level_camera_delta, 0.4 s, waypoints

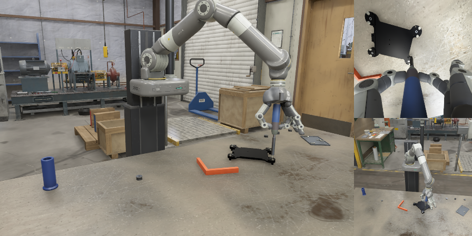R 416 283 1050, -1 99 -13, 100 0 -7, 22, tips 0 -26 157, 30 103 174, 0 20 159, -30 95 176. Base. Camera 426, 0 22 98, 100 0 0

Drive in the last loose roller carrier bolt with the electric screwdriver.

R499508498500500500486t500515493i500505496m500475486 B500500500
